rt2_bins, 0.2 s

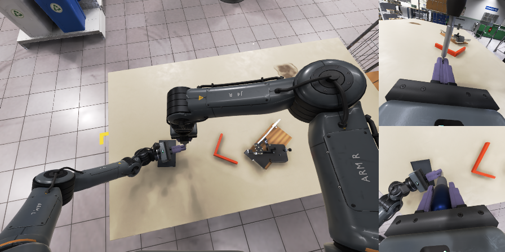R 408 21 225, 1 0 -100, 7 -100 0, 35. L 405 31 57, 26 -96 -11, -97 -26 0, 2. Base. Head 0 69. Camera 216 0 863, 36 0 -93, 0 -100 0

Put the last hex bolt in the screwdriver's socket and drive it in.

0 127 130 128 128 128 80 255 128 128 128 128 128 128 243 128 128 128 128 128
